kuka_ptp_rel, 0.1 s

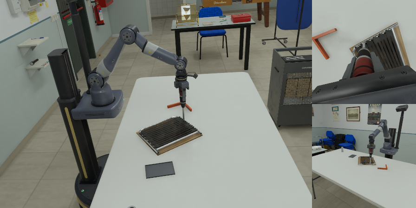R joints 7 48 69 0 63 151, 592 -64 187, -1 0 -100, 39 -92 0, 37. Torso joints 531. Base. Camera 640 -1583 986, -12 87 -48, 99 9 -10

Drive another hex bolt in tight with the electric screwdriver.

PTP_REL {A1 0.00, A2 0.04, A3 -0.05, A4 0.00, A5 0.02, A6 0.00}
GRIP(0.4)
